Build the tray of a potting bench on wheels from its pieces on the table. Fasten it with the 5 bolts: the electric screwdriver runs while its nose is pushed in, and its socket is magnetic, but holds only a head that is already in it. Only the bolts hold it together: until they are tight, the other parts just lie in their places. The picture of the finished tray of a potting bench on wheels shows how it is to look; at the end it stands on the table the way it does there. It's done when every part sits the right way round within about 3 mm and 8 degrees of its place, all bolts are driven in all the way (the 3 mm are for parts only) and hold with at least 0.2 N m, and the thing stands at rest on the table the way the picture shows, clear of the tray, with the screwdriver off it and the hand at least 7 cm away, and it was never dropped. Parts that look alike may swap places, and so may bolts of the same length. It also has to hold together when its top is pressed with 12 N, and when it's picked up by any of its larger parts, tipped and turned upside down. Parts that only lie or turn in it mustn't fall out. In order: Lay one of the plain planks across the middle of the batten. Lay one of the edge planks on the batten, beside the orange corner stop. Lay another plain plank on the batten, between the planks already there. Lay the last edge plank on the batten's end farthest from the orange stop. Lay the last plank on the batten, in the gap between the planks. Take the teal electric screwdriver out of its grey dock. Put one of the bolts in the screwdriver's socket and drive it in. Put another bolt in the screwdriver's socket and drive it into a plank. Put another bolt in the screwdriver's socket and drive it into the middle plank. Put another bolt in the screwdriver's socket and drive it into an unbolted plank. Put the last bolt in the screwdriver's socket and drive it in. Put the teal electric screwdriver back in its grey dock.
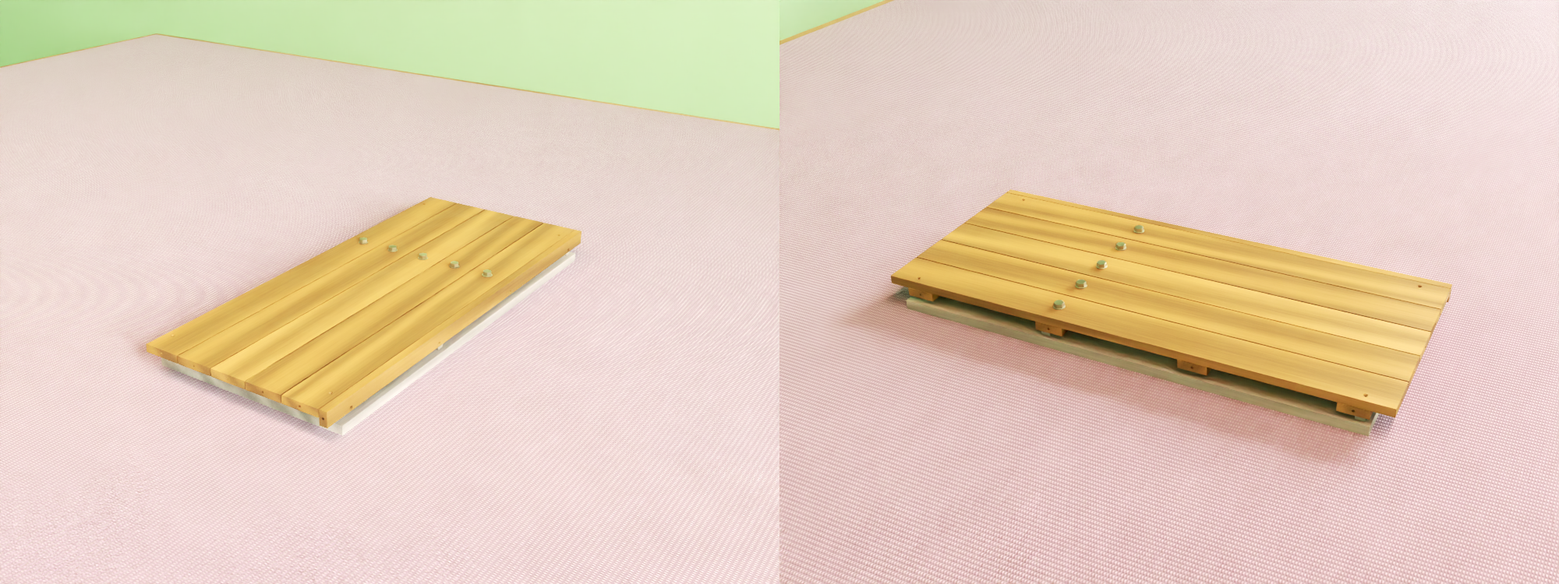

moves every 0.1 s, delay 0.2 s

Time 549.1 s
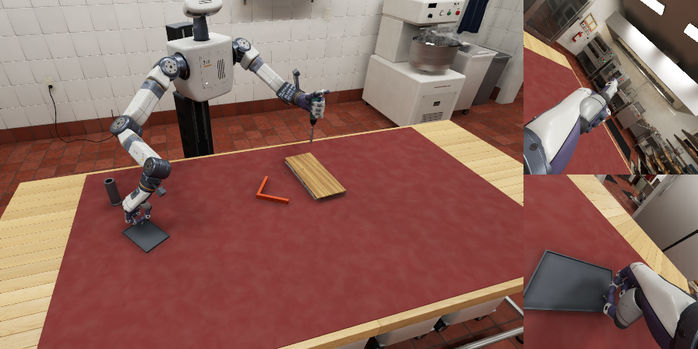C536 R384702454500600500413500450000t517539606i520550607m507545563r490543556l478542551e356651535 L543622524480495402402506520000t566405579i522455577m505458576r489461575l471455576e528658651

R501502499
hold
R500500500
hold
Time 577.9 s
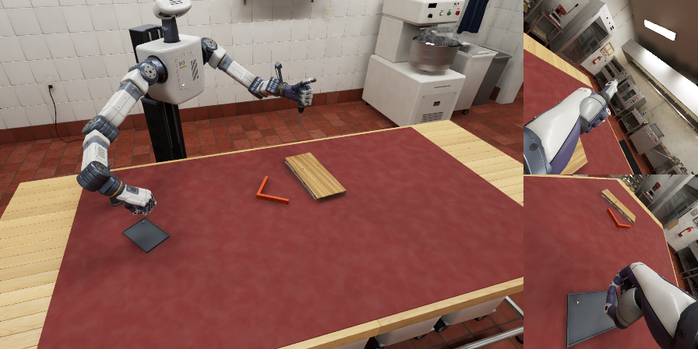C536 R394685448500600499596500530000t517539606i520550607m507545563r490543556l478542551e342640512 L537622552506495400400506494000t566405579i522455577m505458576r489461575l471455576e489658671

R486506508500496500500
R481514510500493500500
R482521509501491500500
R488527504501492500500
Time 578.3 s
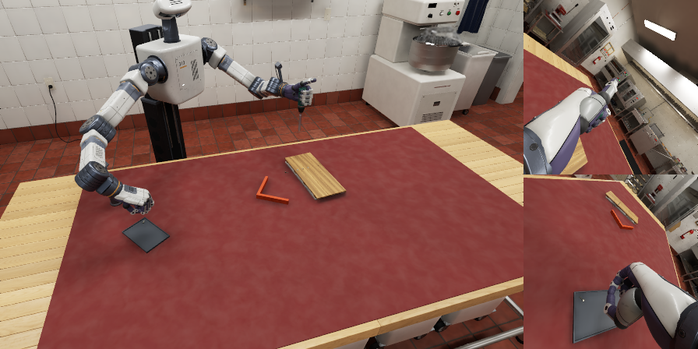C536 R390686450500600499594500533000t517539606i520550607m507545563r490543556l478542551e339640513 L537622552506495400400506494000t566405579i522455577m505458576r489461575l471455576e489658671

R495529498501494500500
R500526494
R502519494
R502510496
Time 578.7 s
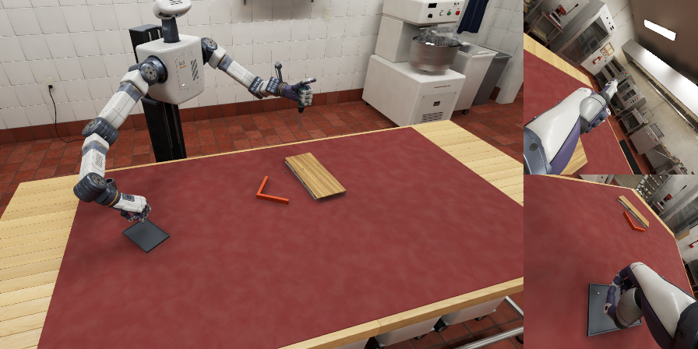C536 R386697451500600500591500542000t517539606i520550607m507545563r490543556l478542551e341643514 L537622552506495400400506494000t566405579i522455577m505458576r489461575l471455576e489658671

hold
R500500500499499500500
R499499500
hold
